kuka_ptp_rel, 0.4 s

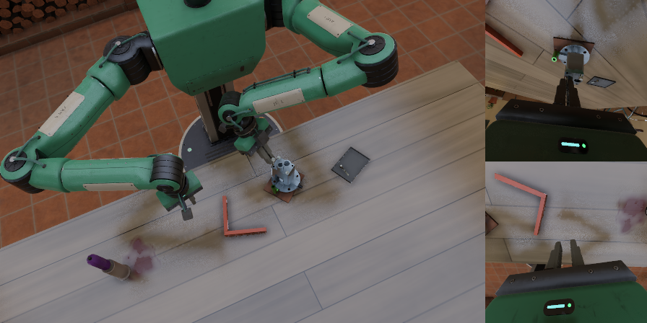R joints 88 57 -85 122 -89 93 -127, 484 -249 146, 0 0 -100, 21 -98 0, 18. L joints 104 10 -106 124 73 -99 -35, 452 25 142, 49 29 -82, -52 86 -1, 4. Torso joints 543. Camera 897 -159 1062, -45 10 -88, 39 92 -9

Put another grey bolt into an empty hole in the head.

L: PTP_REL {A1 -0.65, A2 -0.41, A3 -0.79, A4 -0.41, A5 -0.75, A6 0.16, A7 0.15}
L: GRIP(0.3)
